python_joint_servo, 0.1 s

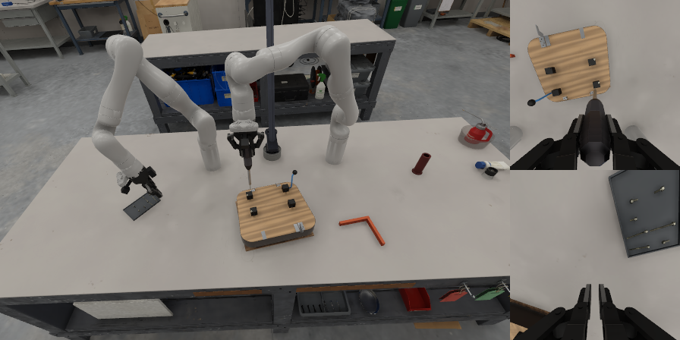R joints -55 30 -11 112 -9 52 -9, 337 -530 115, 0 30 -95, -87 -47 -15, 11. L joints 48 32 -20 61 11 88 -65, 340 -119 330, 1 0 -100, 0 -100 0, 30. Camera 1043 -77 929, -71 -2 -71, 2 100 -5
right.servo_j([-0.954, 0.518, -0.188, 1.949, -0.158, 0.902, -0.161])
right.gripper.move(0.011)
left.servo_j([0.831, 0.555, -0.355, 1.067, 0.188, 1.541, -1.139])
left.gripper.move(0.030)

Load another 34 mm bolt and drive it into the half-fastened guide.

right.servo_j([-0.889, 0.510, -0.091, 1.981, -0.160, 0.826, -0.373])
left.servo_j([0.830, 0.555, -0.355, 1.065, 0.188, 1.544, -1.139])
left.gripper.move(0.020)
